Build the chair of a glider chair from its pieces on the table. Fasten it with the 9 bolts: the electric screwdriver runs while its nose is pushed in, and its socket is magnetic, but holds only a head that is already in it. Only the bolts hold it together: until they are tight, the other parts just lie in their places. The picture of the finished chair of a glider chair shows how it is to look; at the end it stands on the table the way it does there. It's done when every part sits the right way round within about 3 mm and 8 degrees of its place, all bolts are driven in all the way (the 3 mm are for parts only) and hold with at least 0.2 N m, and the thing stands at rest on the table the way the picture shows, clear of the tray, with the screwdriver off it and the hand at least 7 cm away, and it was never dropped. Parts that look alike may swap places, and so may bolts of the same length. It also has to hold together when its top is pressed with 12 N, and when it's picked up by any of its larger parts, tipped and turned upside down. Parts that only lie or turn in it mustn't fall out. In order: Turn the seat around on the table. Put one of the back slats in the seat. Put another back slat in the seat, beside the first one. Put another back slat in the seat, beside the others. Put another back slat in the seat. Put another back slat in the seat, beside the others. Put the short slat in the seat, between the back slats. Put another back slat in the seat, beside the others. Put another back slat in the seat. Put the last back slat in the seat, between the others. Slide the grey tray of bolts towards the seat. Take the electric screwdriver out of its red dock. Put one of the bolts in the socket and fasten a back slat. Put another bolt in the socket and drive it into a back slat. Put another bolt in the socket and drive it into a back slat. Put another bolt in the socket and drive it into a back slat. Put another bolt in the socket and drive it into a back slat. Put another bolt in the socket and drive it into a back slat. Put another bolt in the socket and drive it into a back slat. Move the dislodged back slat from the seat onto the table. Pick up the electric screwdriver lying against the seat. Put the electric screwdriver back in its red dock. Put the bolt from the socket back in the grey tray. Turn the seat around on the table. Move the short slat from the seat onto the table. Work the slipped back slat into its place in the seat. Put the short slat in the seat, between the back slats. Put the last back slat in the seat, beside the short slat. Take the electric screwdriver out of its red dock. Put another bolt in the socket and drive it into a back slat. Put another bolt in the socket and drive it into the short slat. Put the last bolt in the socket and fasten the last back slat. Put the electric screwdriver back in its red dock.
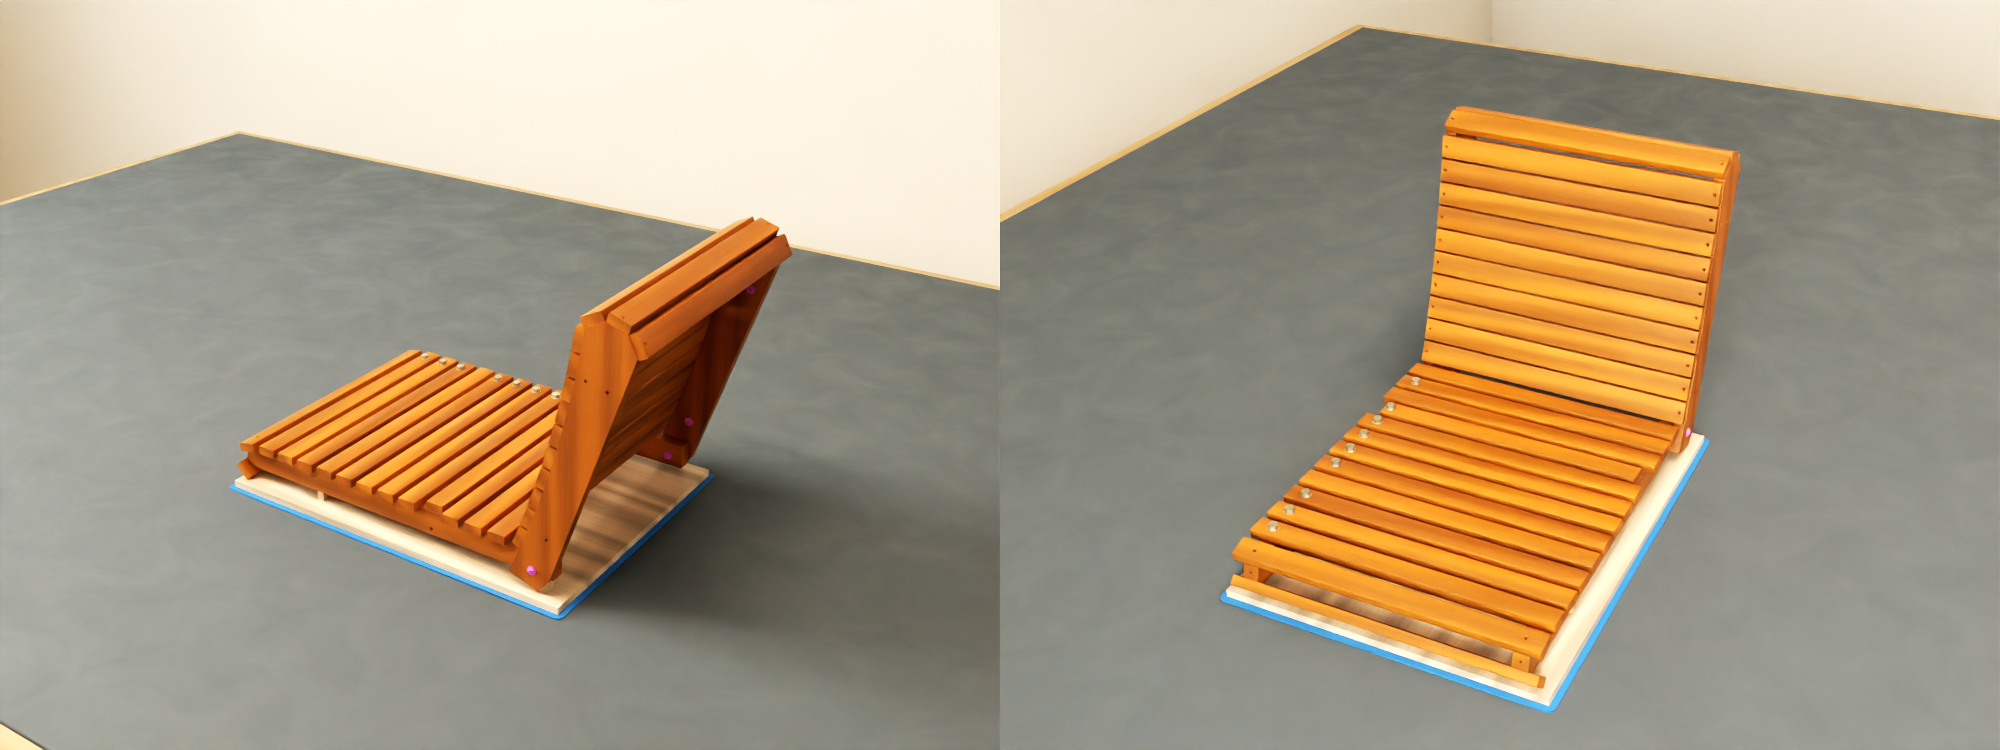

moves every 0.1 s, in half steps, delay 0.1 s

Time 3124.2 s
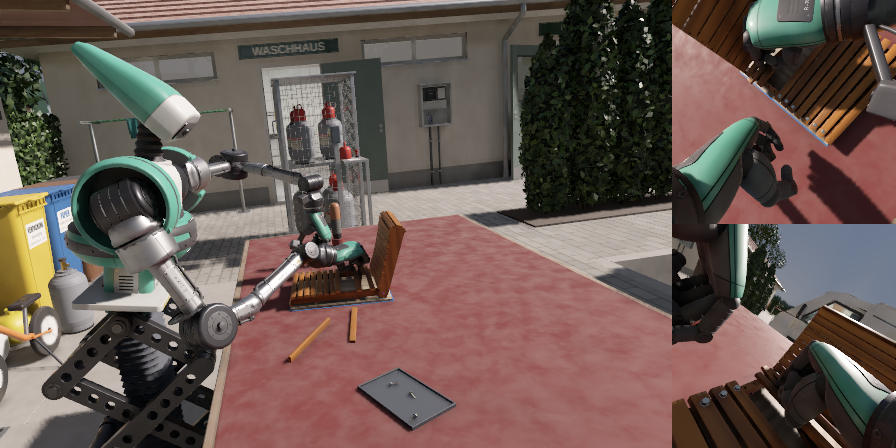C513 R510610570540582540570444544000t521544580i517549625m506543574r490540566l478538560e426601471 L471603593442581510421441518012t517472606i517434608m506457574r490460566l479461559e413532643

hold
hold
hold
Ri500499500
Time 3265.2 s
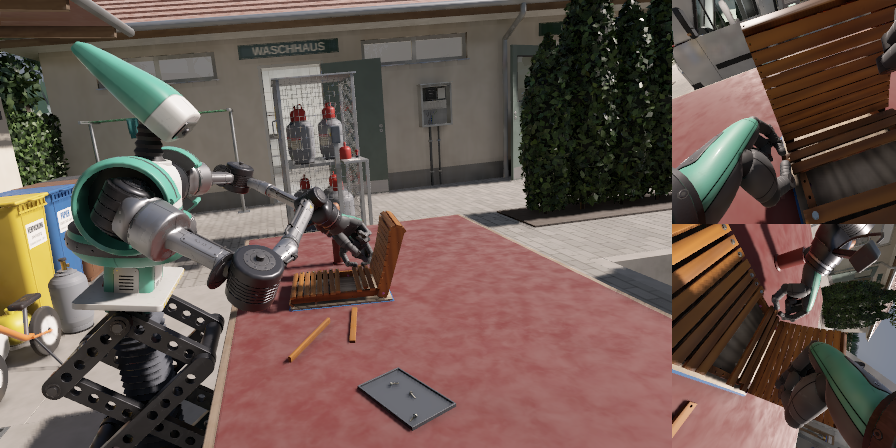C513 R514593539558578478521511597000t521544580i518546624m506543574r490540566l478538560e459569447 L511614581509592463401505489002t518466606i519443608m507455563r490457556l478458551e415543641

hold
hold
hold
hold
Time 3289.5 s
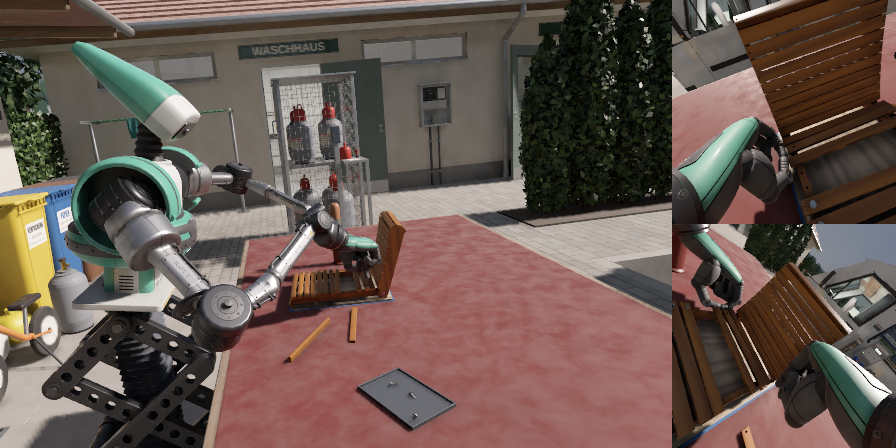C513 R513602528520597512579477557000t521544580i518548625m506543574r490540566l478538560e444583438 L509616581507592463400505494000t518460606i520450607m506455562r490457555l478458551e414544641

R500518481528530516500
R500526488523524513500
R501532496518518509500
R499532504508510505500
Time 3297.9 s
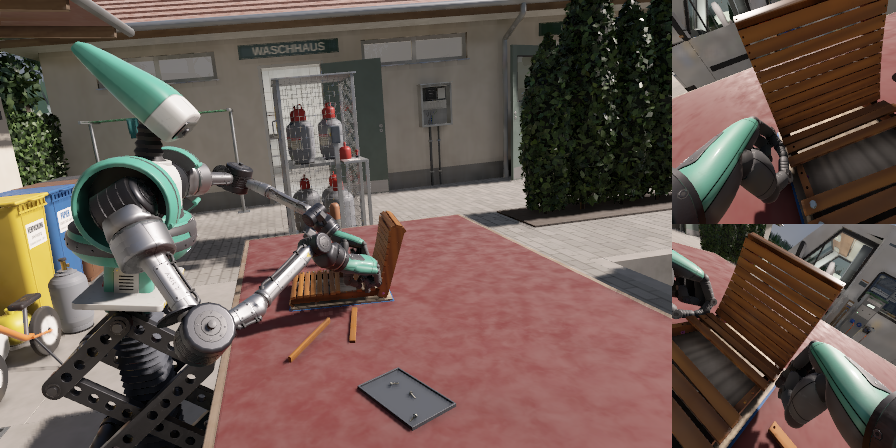C513 R513611528513595529592478533000t521544580i518548625m506543574r490540566l478538560e435591439 L509616581507592463400505494000t518460606i520450607m506455562r490457555l478458551e414544641

hold
hold
hold
hold
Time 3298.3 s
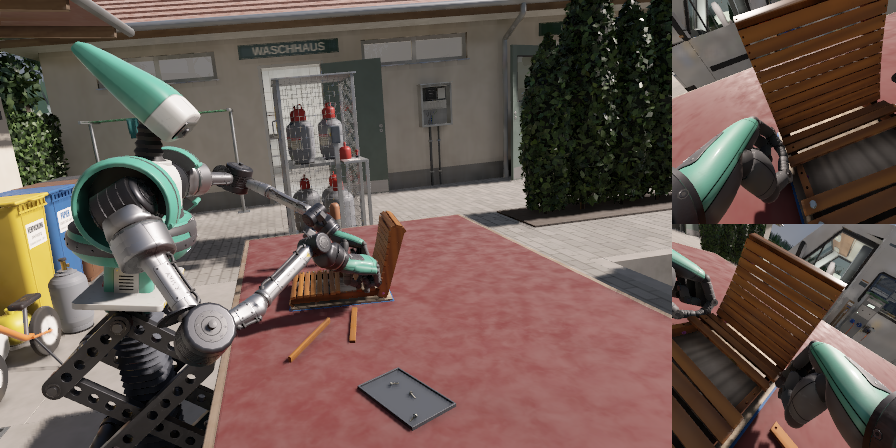C513 R513611529513595529592477533000t521544580i518548625m506543574r490540566l478538560e435591439 L509616581507592463400505494000t518459605i520451607m506455562r490457555l478458551e414544641

hold
hold
hold
hold
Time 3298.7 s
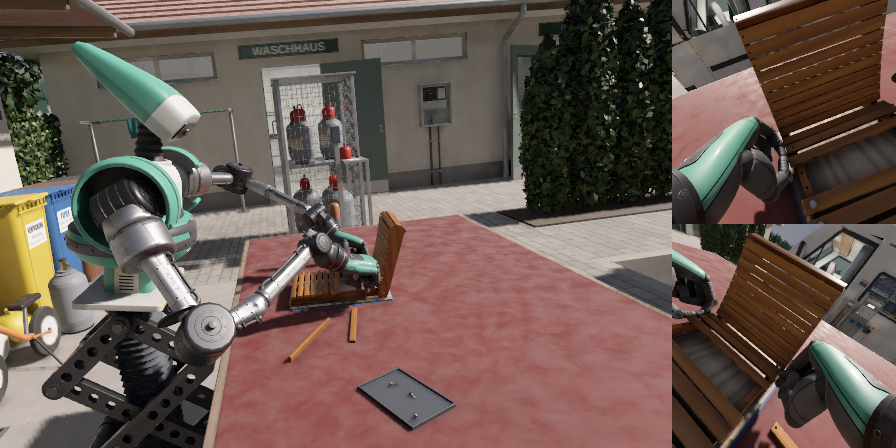C513 R513611529513595529592477533000t521544580i518548625m506543574r490540566l478538560e435591439 L509616581507592463400505494000t518459605i520451607m506455562r490457555l478458551e414544641

hold
hold
hold
hold
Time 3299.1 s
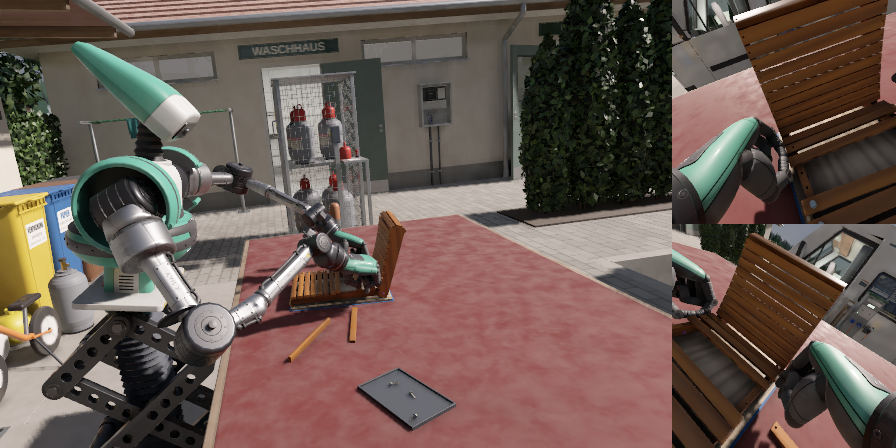C513 R513611529513595529592477533000t521544580i518548625m506543574r490540566l478538560e435591439 L509616581507592463400505494000t518459605i520451607m506455562r490457555l478458551e414544641

hold
hold
hold
hold
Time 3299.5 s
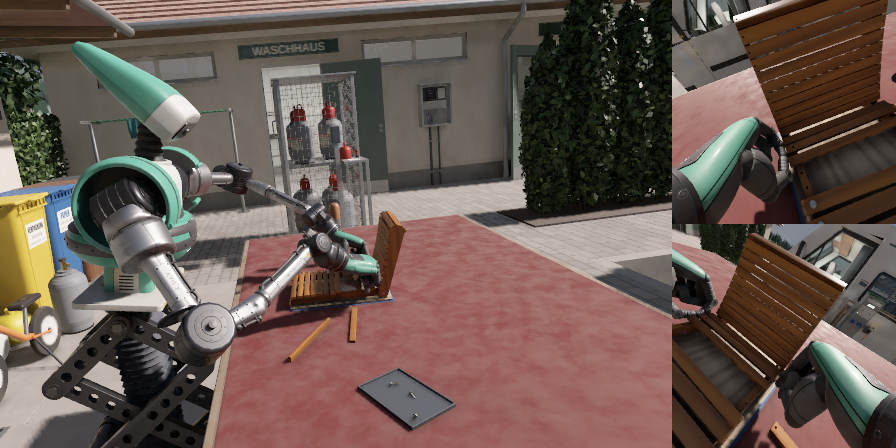C513 R513611529513595529592477533000t521544580i518548625m506543574r490540566l478538560e435591439 L509616581507592463400505494000t518459605i520451607m506455562r490457555l478458551e414544641

hold
hold
hold
hold
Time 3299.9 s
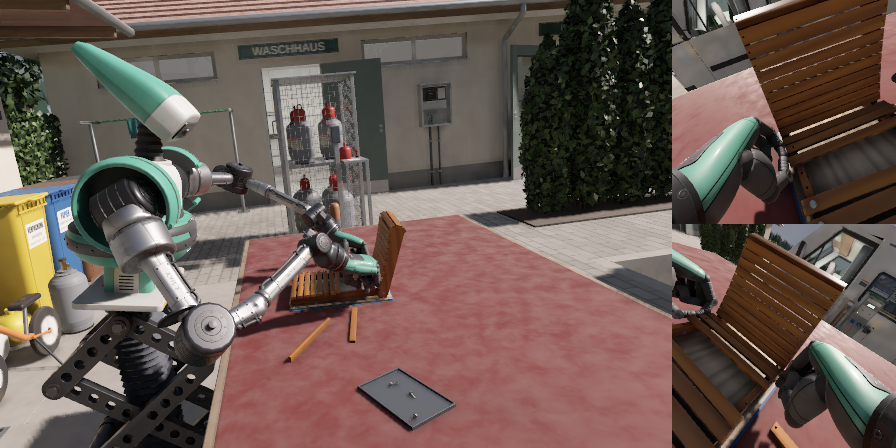C513 R513611529513595529592477533000t521544580i518548625m506543574r490540566l478538560e435591439 L509616581507592463400505494000t518459605i520451607m506455562r490457555l478458551e414544641

hold
hold
hold
hold
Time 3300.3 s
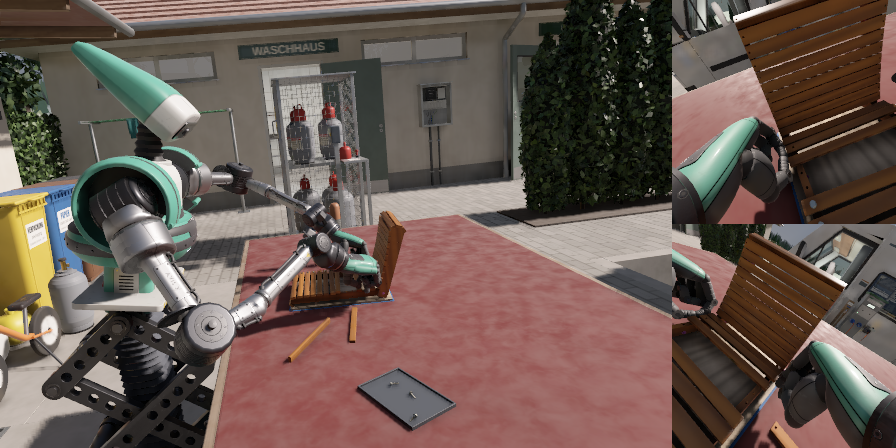C513 R513611529513595529592477533000t521544580i518548625m506543574r490540566l478538560e435591439 L509616581507592463400505494000t518459605i520451607m506455562r490457555l478458551e414544641

hold
hold
hold
hold
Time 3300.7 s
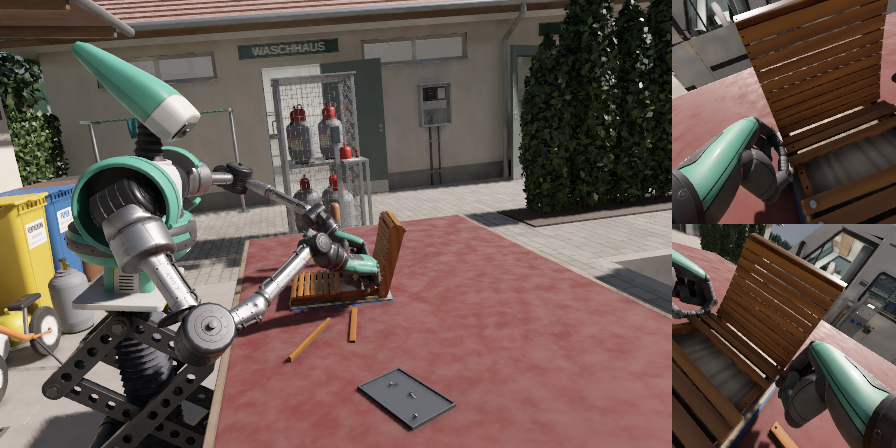C513 R513611529513595529592477533000t521544580i518548625m506543574r490540566l478538560e435591439 L509616581507592463400505494000t518459605i520451607m506455562r490457555l478458551e414544641

hold
hold
hold
hold
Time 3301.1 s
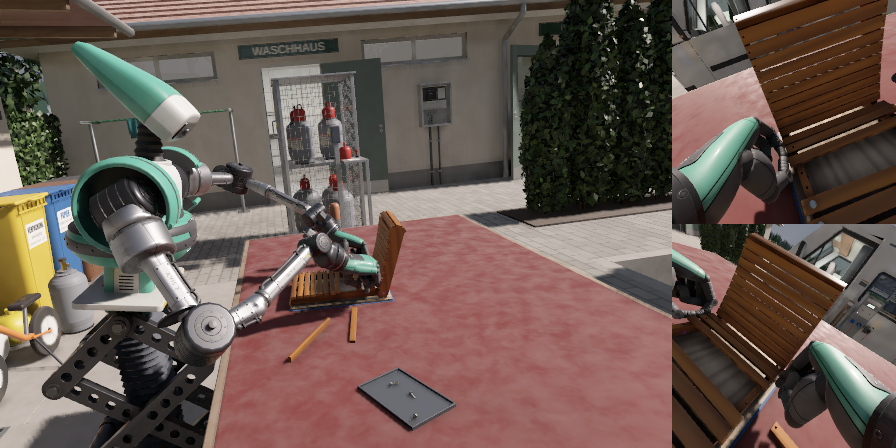C513 R513611529513595529592477533000t521544580i518548625m506543574r490540566l478538560e435591439 L509616581507592463400505494000t518459605i520451607m506455562r490457555l478458551e414544641

hold
hold
hold
hold
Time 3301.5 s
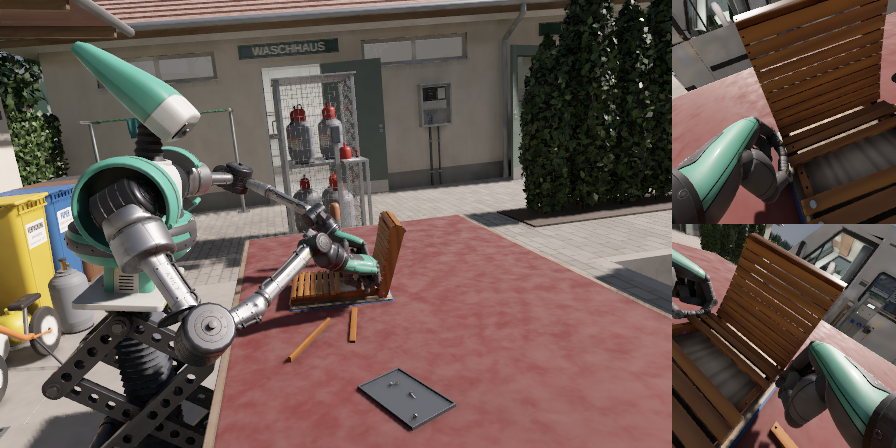C513 R513611529513595529592477533000t521544580i518548625m506543574r490540566l478538560e435591439 L509616581507592463400505494000t518459605i520451607m506455562r490457555l478458551e414544641

hold
hold
hold
hold
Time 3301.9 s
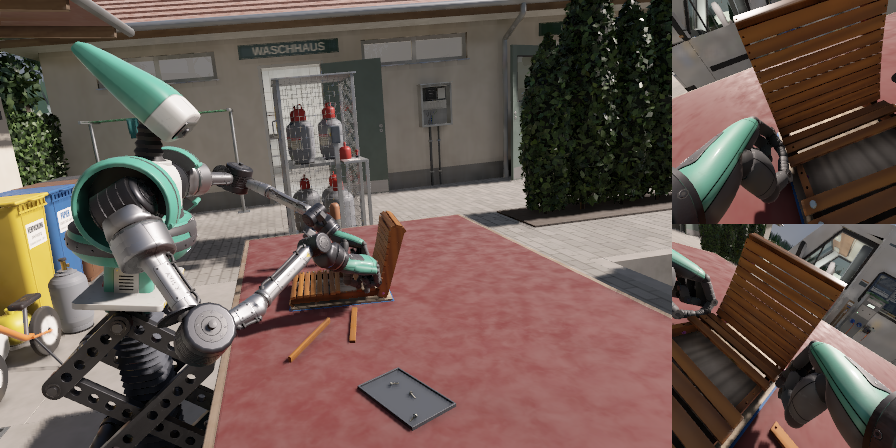C513 R513611529513595529592477533000t521544580i518548625m506543574r490540566l478538560e435591439 L509616581507592463400505494000t518459605i520451607m506455562r490457555l478458551e414544641

hold
hold
hold
hold
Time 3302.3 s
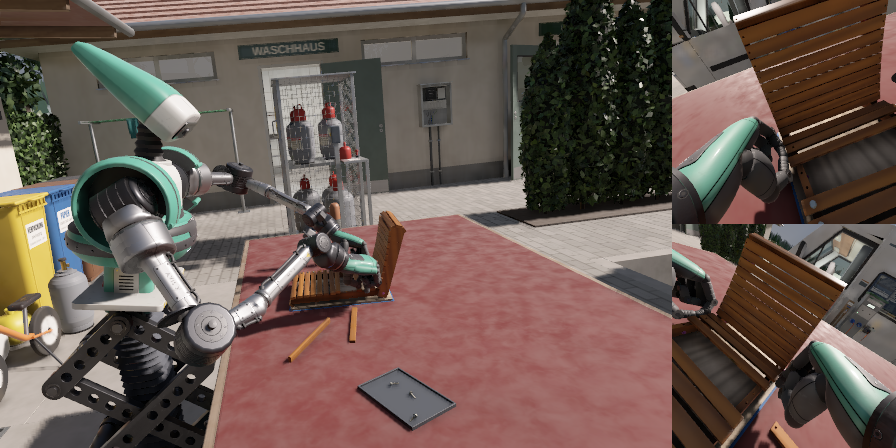C513 R513611529513595529592477533000t521544580i518548625m506543574r490540566l478538560e435591439 L509616581507592463400505494000t518459605i520451607m506455562r490457555l478458551e414544641

hold
hold
hold
hold
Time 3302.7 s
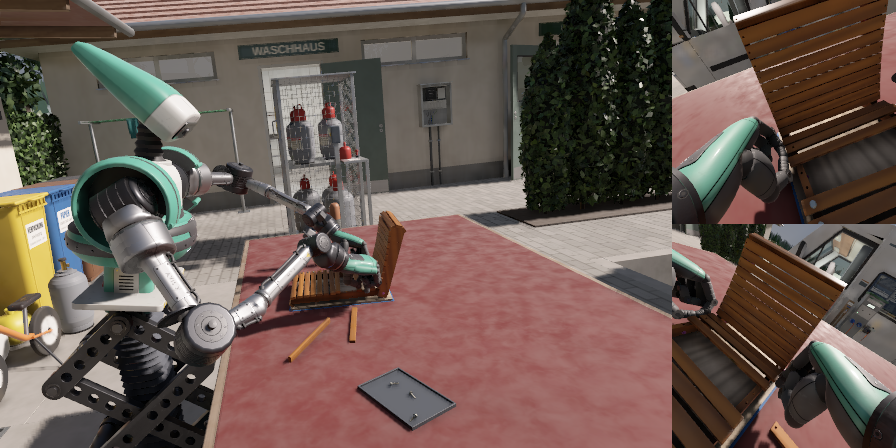C513 R513611529513595529592477533000t521544580i518548625m506543574r490540566l478538560e435591439 L509616581507592463400505494000t518459605i520451607m506455562r490457555l478458551e414544641

hold
hold
hold
hold
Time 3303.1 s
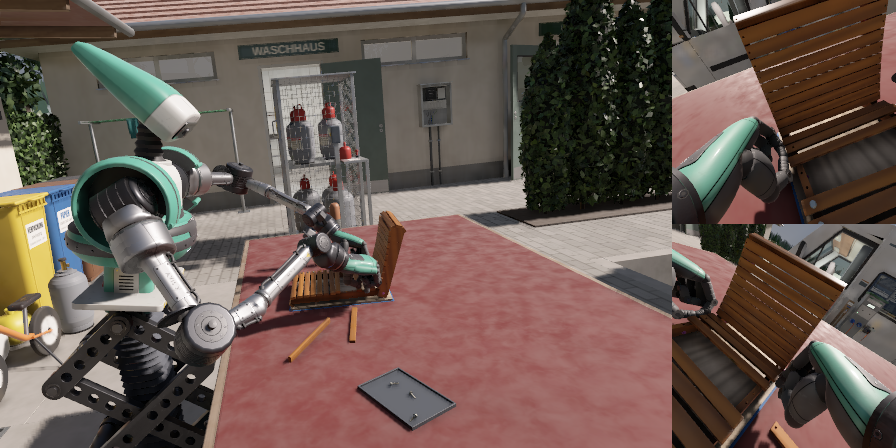C513 R513611529513595529592477533000t521544580i518548625m506543574r490540566l478538560e435591439 L509616581507592463400505494000t518459605i520451607m506455562r490457555l478458551e414544641

hold
hold
hold
hold
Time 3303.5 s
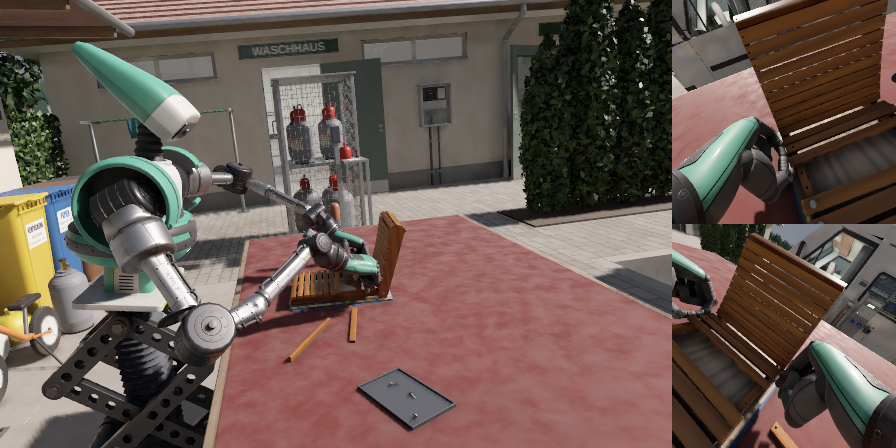C513 R513611529513595529592477533000t521544580i518548625m506543574r490540566l478538560e435591439 L509616581507592463400505494000t518459605i520451607m506455562r490457555l478458551e414544641

hold
hold
hold
hold
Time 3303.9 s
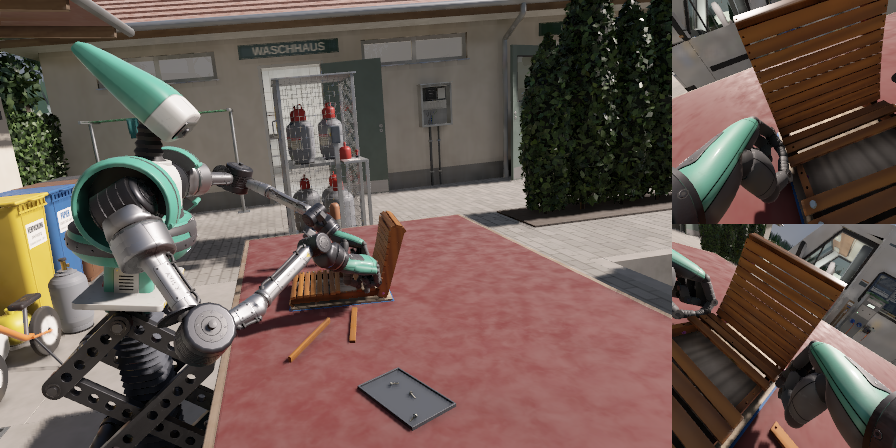C513 R513611529513595529592477533000t521544580i518548625m506543574r490540566l478538560e435591439 L509616581507592463400505494000t518459605i520451607m506455562r490457555l478458551e414544641

hold
hold
hold
hold
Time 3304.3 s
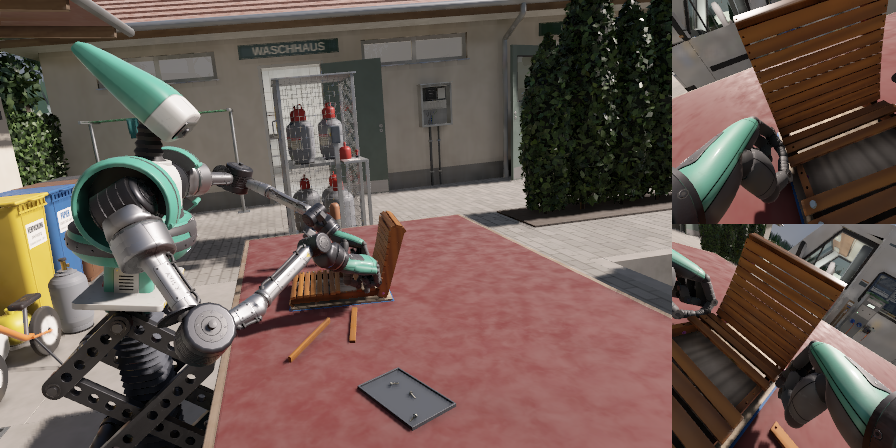C513 R513611529513595529592477533000t521544580i518548625m506543574r490540566l478538560e435591439 L509616581507592463400505494000t518459605i520451607m506455562r490457555l478458551e414544641

hold
hold
hold
hold
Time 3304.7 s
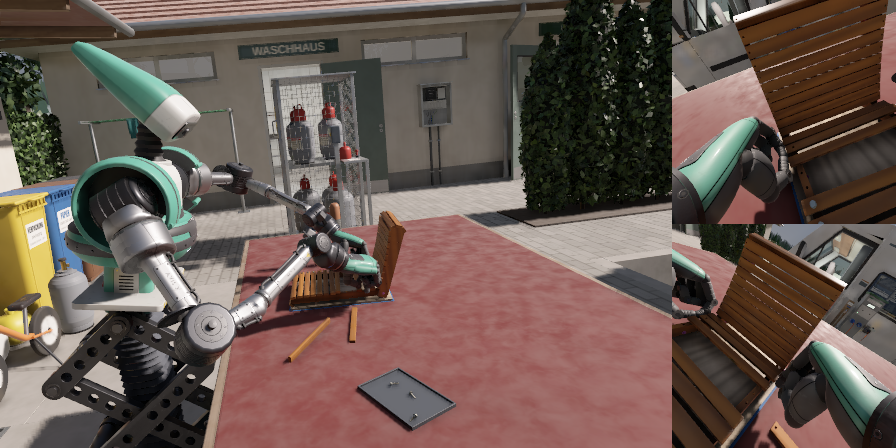C513 R513611529513595529592477533000t521544580i518548625m506543574r490540566l478538560e435591439 L509616581507592463400505494000t518459605i520451607m506455562r490457555l478458551e414544641

hold
hold
hold
hold
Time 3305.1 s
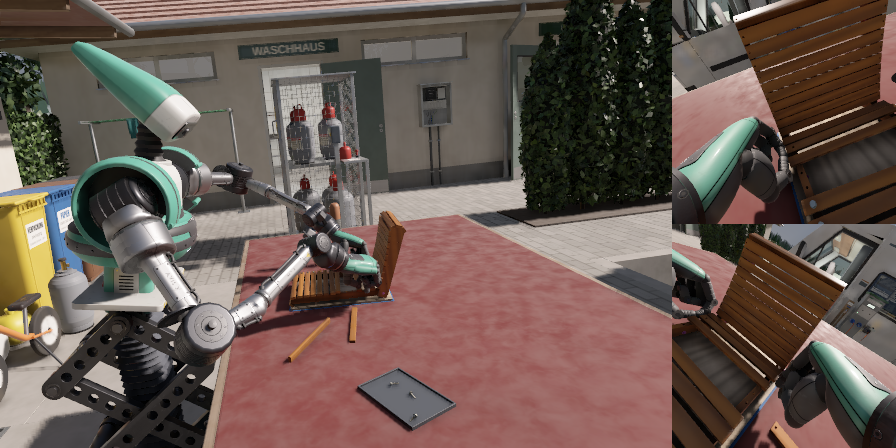C513 R513611529513595529592477533000t521544580i518548625m506543574r490540566l478538560e435591439 L509616581507592463400505494000t518459605i520451607m506455562r490457555l478458551e414544641

hold
hold
hold
hold
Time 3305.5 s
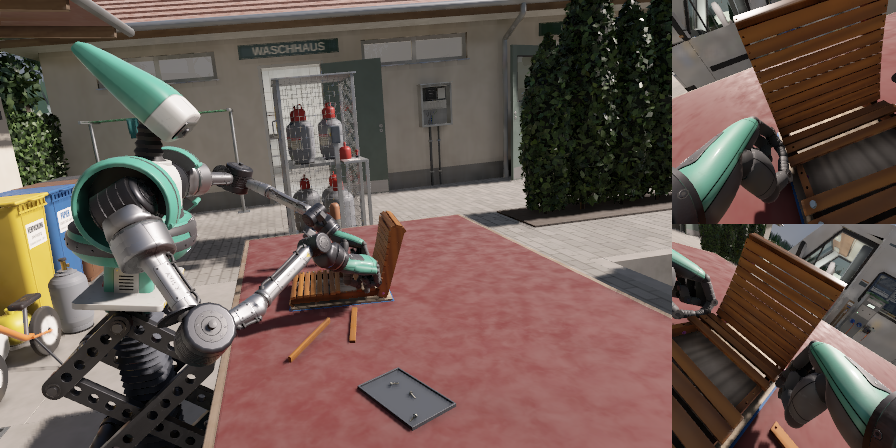C513 R513611529513595529592477533000t521544580i518548625m506543574r490540566l478538560e435591439 L509616581507592463400505494000t518459605i520451607m506455562r490457555l478458551e414544641

hold
R499500502
Re504496498
R498500503
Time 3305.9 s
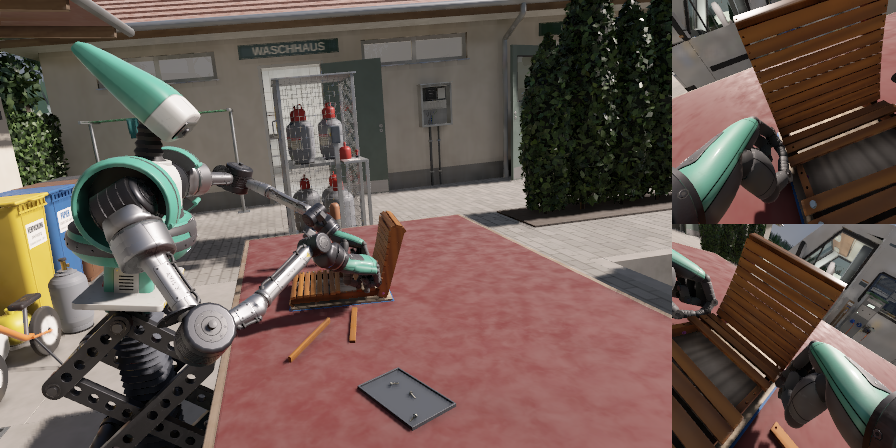C513 R513611529513595529592477533000t521544580i518548625m506543574r490540566l478538560e435591440 L509616581507592463400505494000t518459605i520451607m506455562r490457555l478458551e414544641

hold
R498500503
Ri499500500
Ri499499500
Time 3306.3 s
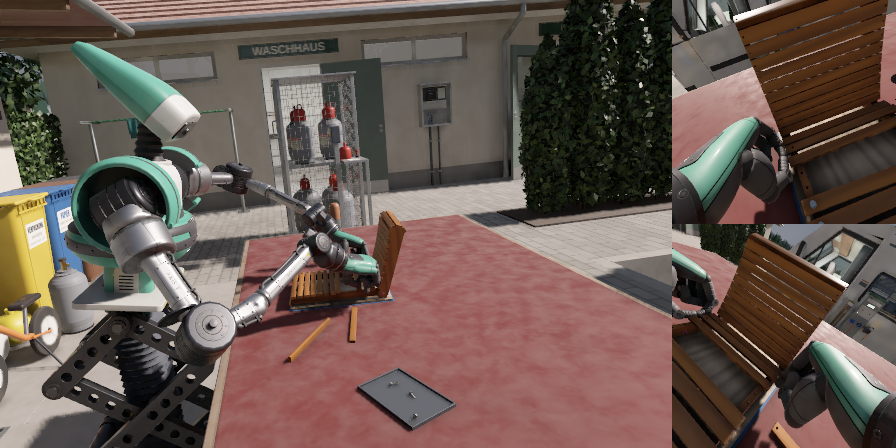C513 R512611529513595528592477533000t521544580i518548625m506543574r490540566l478538560e435590439 L509616581507592463400505494000t518459605i520451607m506455562r490457555l478458551e414544641

hold
hold
hold
hold
